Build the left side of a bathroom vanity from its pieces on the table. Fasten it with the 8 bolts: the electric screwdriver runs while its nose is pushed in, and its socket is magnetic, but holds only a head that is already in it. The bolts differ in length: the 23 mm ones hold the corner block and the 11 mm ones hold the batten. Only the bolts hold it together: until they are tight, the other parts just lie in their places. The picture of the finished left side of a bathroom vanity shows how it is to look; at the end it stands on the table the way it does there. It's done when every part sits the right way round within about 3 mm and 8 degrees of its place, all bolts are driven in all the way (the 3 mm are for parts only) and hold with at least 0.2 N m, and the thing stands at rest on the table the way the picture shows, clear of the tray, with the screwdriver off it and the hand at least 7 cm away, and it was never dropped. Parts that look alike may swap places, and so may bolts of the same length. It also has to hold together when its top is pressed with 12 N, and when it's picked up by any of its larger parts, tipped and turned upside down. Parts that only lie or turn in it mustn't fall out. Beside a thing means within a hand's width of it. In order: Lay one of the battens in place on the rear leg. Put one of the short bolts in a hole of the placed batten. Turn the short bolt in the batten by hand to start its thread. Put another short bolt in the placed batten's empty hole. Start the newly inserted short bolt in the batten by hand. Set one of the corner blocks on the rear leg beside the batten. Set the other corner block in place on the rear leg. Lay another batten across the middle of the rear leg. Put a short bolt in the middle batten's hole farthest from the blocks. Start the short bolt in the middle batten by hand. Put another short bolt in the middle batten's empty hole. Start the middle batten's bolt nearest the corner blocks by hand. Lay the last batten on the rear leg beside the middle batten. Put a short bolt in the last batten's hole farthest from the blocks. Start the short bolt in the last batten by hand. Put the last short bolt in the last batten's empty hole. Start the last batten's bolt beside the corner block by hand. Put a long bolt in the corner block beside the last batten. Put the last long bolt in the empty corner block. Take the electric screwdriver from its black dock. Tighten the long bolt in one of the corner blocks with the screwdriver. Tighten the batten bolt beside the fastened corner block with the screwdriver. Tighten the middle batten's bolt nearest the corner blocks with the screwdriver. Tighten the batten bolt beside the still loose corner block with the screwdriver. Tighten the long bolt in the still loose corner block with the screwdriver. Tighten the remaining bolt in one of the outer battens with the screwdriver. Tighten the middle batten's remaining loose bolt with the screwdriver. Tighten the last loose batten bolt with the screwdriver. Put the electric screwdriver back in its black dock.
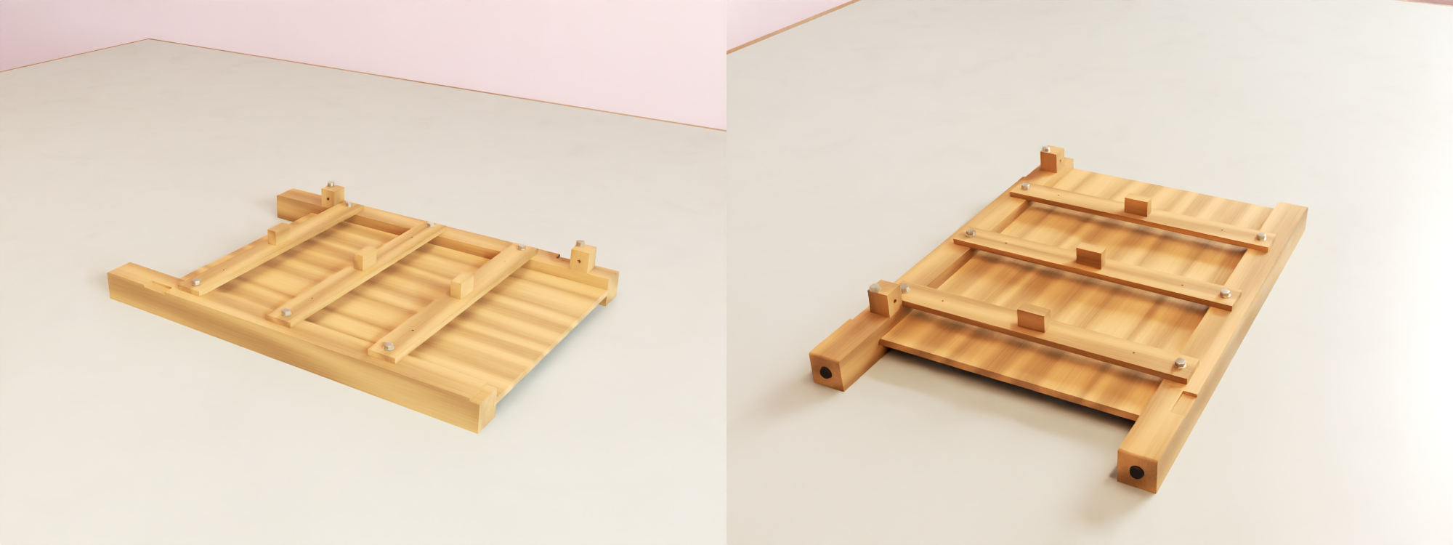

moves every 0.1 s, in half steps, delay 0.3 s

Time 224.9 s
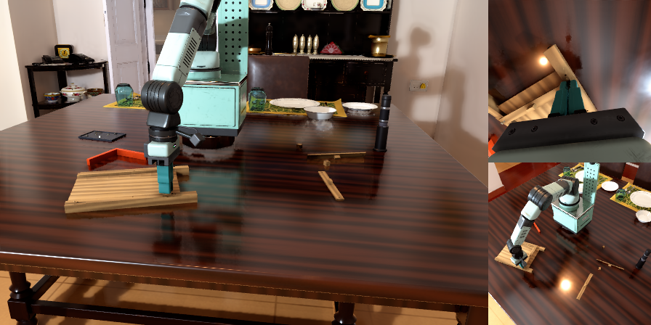C519 R451597482499600499469499405006e475478532

R500502500500592500500
R500502500498592499500
R500502500497592501500
R500502500499592502500
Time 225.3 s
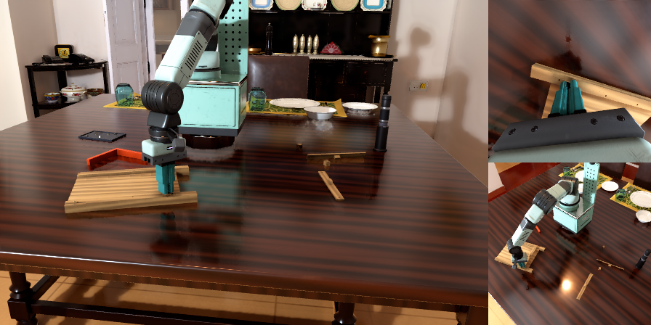C519 R452597482499600500416499446006e481481533

R500502500500592500500
R500500500500594500500
R500500500500574500500
R500500500499540502500
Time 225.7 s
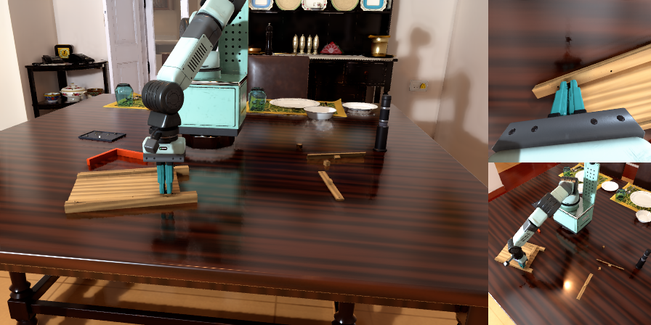C519 R452597482499600499401499513006e486484533

hold
R500500500500500500500
hold
hold
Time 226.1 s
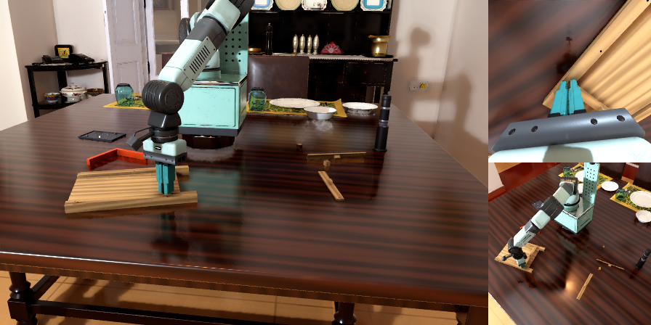C519 R452597482498600499411499546006e489486534

hold
R500500500500500500514
hold
hold
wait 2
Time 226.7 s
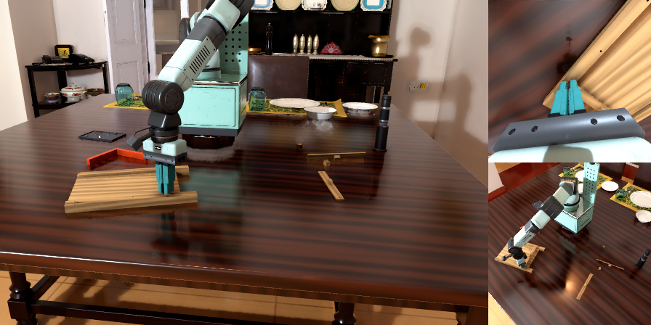C519 R452597482498600499411499545006e489486533

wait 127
R502492501500496500500
R505468503502488501500
R515450510503474502500
R530450523506448502500
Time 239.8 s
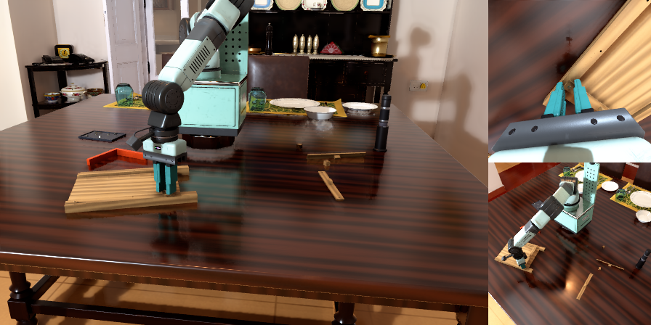C519 R452597482498600500411499545020e489486534

R543460536509426501500
R547468546512416501500
R552472552513414499500
R555474558511416498500
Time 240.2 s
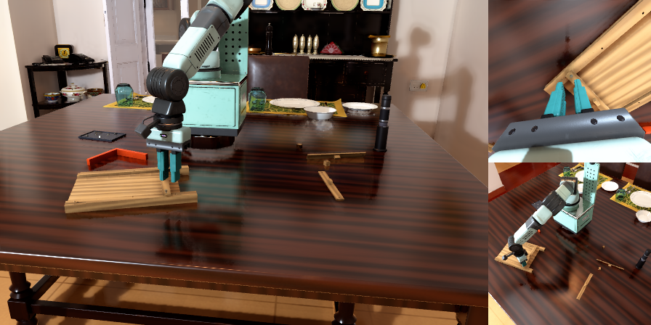C519 R456588486497600502402497518020e492476538

R562478566511416498510
R569482570512418496500
R571486574512420496500
R573484575512422496500
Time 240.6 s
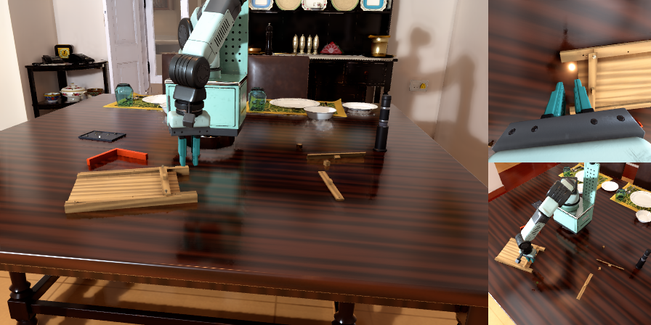C519 R468581498494600507411498455020e497464547

R571484577513424494500
R572486579513428494500
R574492581513432494500
R576496584512432493500
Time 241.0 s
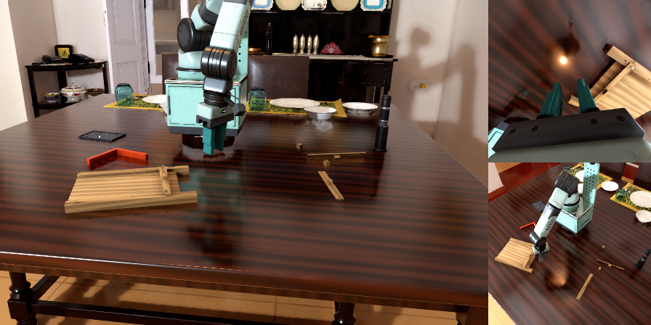C519 R483578514491599512451506413030e502455557

R573500582513434492500
R571498584513434492500
R568498582513436492500
R571502584513434492500
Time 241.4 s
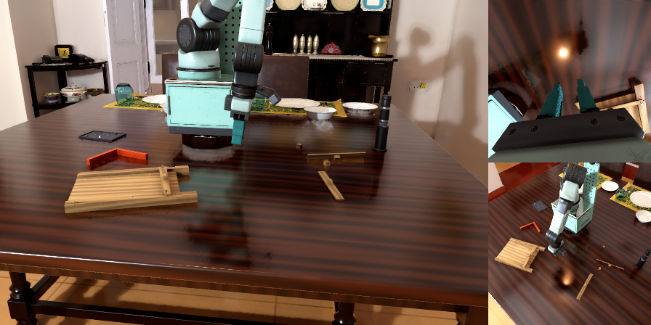C519 R499577532488598515502515401030e506449566

R570508583513436492500
R568512589514434490500
R565512587514434490500
R566512585517430489500
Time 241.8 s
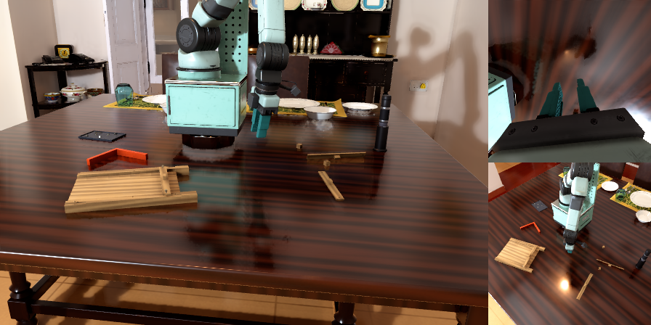C519 R514577550486597518550523416030e511447574

R569514584517426489500
R567516583518426488500
R564518584519424486500
R559518578519420486500
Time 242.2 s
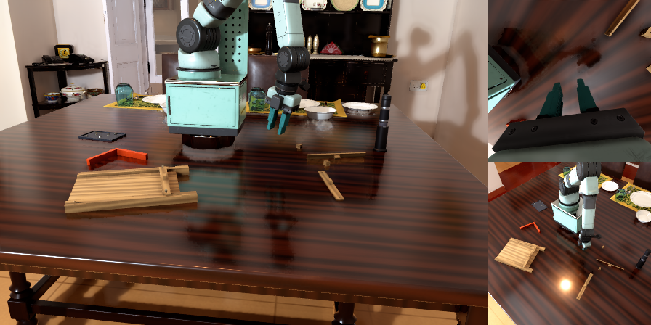C519 R528580568483596520586525455030e517448580

R554520574519418486500
R543526565519420486500
R537532561520420484500
R530538549521426487500
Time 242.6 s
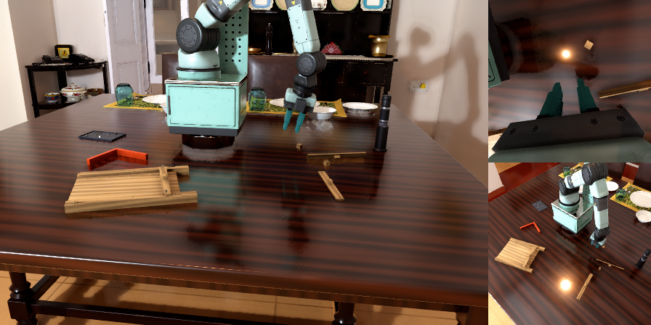C519 R541583586479595522597519514030e524453583

R525540538517440489500
R514542526510462492500
R507536512505484496500
R502520504
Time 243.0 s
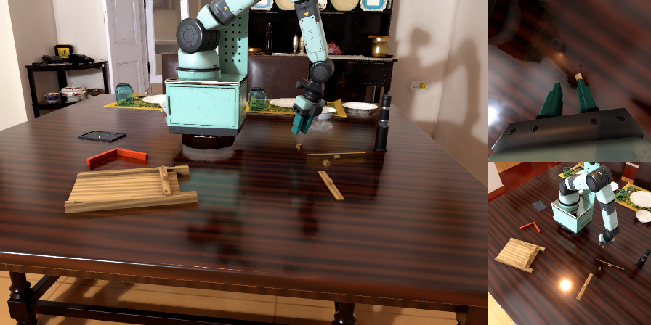C519 R549591598475594522574504567030e530462582

hold
hold
hold
hold
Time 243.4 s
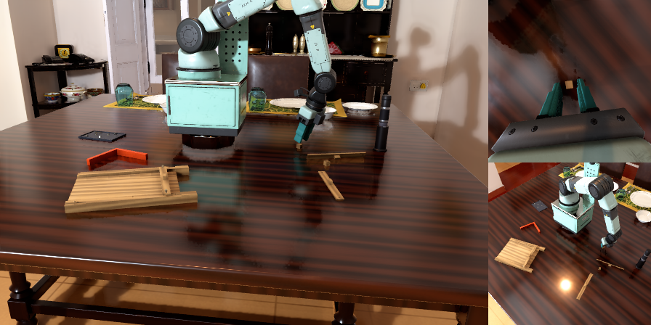C519 R550597601474594523566500575030e532467581

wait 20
R497502501
R494506501
R493510503500502500500
R498514503
R500516500
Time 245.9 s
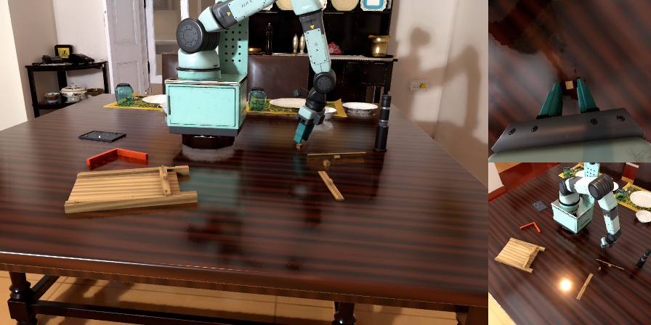C519 R549597601475594523566500575030e532467581

R503514499
R500512500
R500508500
R500504500
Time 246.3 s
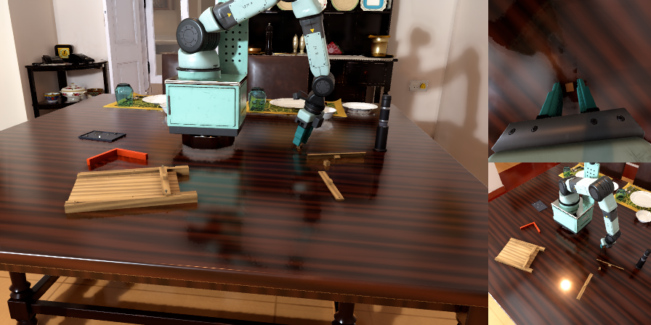C519 R549600601475594523567500574030e534469581

R500502500
R500502500500500500470
hold
hold
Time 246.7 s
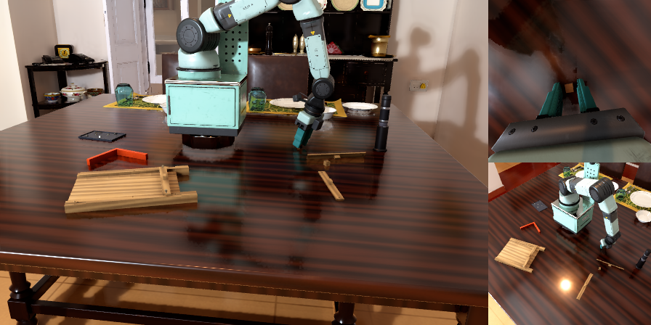C519 R549601601475594523567500574030e534470581

hold
hold
hold
hold
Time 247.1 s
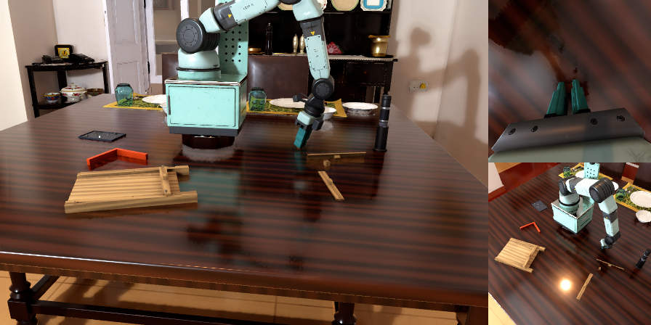C519 R549602601475594523567500574014e534471581

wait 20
R500498500
R496480495500498500500
R490458486498494499500
R476448464498484499500
R460450442498476499500
R444458426498474499500
R436470423498474499500
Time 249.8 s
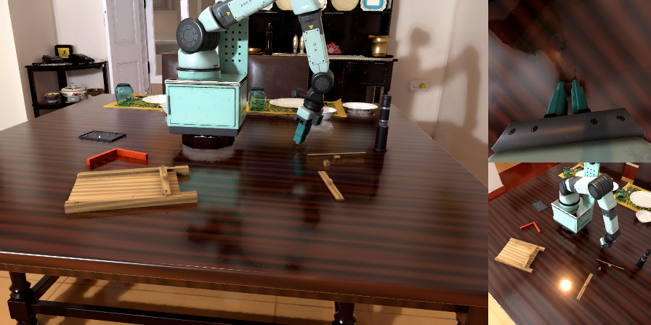C519 R547594597474594521563500578014e530464580

R431476423498476499500
R432476421498480499500
R434478419498482499500
R432482418499482502500
